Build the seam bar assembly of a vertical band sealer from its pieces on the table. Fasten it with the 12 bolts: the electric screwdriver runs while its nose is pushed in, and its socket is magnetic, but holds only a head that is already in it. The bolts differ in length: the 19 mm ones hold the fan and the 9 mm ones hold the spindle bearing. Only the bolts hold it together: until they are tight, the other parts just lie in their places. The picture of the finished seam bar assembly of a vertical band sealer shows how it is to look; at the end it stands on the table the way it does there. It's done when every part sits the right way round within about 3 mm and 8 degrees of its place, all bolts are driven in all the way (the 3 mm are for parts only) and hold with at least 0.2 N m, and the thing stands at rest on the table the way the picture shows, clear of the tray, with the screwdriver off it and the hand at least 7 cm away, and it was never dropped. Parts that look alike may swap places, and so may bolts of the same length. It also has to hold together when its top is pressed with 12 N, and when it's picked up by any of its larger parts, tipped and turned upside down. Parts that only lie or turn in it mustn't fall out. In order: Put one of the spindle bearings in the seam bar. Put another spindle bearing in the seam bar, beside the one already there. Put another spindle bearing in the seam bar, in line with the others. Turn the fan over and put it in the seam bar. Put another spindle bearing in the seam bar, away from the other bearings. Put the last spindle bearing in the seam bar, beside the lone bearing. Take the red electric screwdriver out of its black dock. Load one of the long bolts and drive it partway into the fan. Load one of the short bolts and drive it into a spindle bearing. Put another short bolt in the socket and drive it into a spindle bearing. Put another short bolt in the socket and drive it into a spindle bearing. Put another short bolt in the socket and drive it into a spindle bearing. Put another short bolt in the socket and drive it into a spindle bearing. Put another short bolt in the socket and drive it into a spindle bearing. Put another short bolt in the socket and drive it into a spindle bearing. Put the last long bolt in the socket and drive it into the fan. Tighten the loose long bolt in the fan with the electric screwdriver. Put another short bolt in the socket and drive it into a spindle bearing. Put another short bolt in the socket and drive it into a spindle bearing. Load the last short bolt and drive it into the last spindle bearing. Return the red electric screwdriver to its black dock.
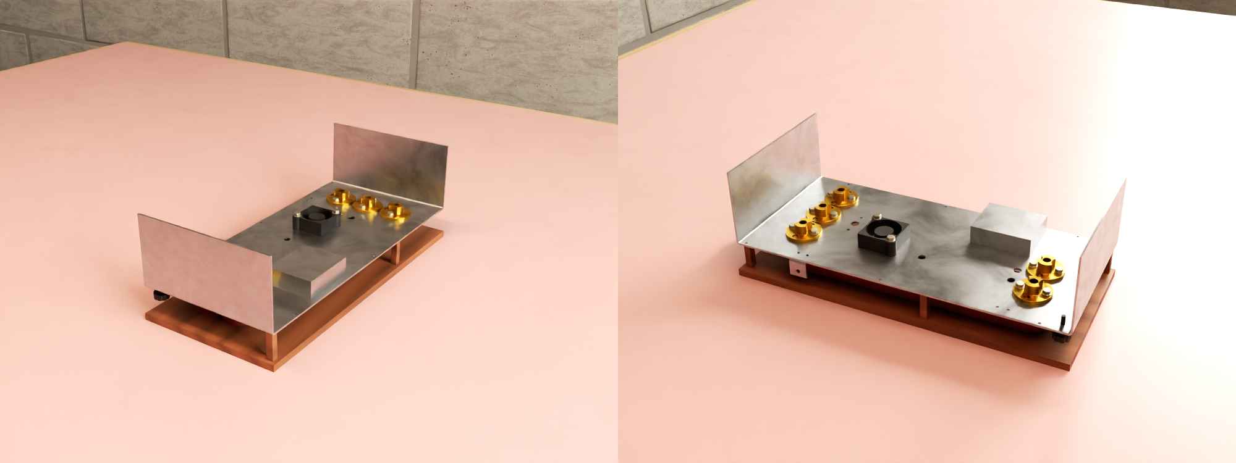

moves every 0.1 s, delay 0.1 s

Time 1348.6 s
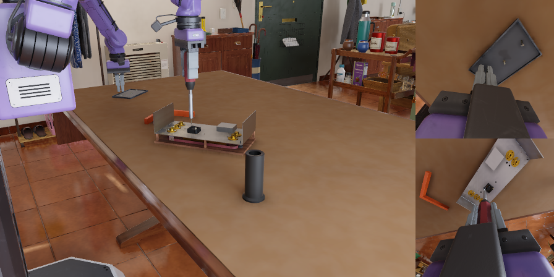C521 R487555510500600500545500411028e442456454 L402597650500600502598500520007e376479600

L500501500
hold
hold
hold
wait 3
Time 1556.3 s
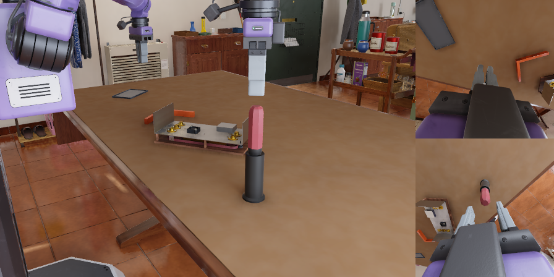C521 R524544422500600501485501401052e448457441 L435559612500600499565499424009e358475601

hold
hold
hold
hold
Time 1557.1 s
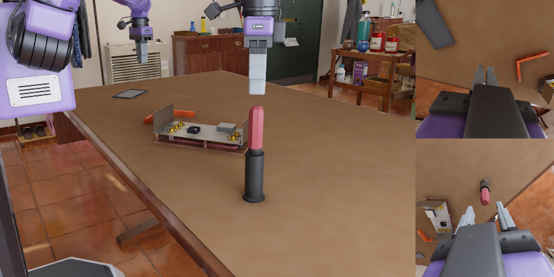C521 R524544421500600501485501401052e449457442 L435559612500600499565499424009e358475601

hold
hold
hold
hold
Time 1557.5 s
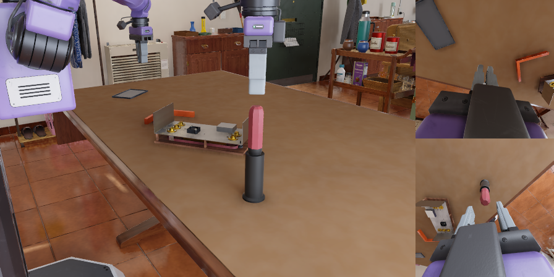C521 R524544421500600501485501401052e449457442 L435559612500600499565499424009e358475601

done
